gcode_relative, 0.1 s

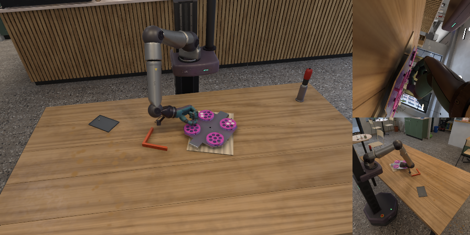R 480 -14 49, 49 75 -44, -84 55 0, 0, tips 17 38 106, 19 51 108, 6 43 72, -10 40 64, -21 40 58. Base. Camera 1455 -187 877, -78 5 -62, 10 99 -4

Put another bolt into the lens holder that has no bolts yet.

G91 G1 X0.0 Y0.0 Z-2.0
